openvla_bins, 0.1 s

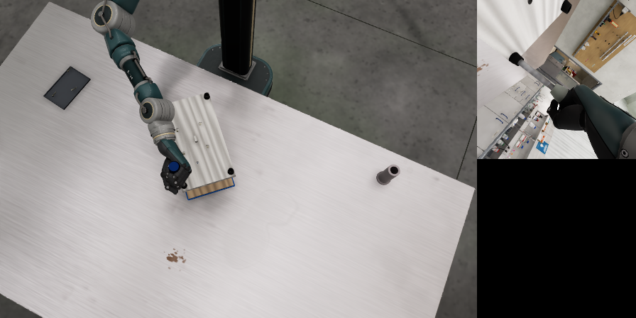R -189 92 1043, -35 92 -20, 93 36 1, 0, tips 35 64 102, 20 38 67, 6 37 67, -9 33 62, -22 32 59. Base. Camera 1310, 1 -31 -95

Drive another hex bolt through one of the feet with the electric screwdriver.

128 128 128 128 128 128 0 128 128 128 128 128 128 128 128 128 128 128 128 128 128 128 128 128 128
